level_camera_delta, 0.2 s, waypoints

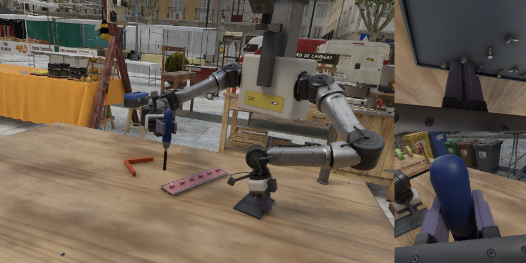R -77 265 917, 51 -1 -86, -86 -2 -51, 31. L 267 481 820, 26 95 -17, 54 0 84, 3. Base. Camera 501, 2 28 96, 100 -9 0

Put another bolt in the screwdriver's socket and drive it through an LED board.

R500499500500500500469 L499501500501500500503 B500500499
